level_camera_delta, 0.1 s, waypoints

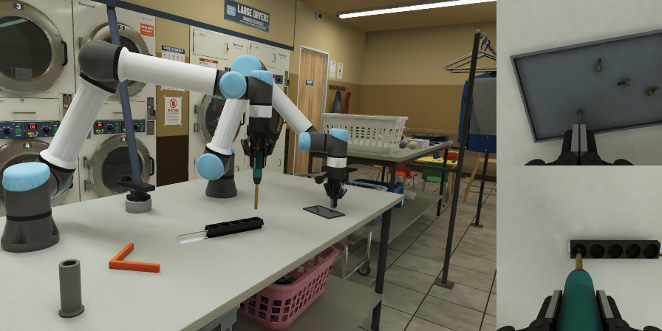R 41 196 1240, -1 100 1, -83 0 -55, 32. L 366 390 1467, 0 100 0, -42 0 91, 0. Camera 1196, 1 17 99, 100 -4 0

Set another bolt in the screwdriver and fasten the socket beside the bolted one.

R500500500500500500490 L500506502500481500501
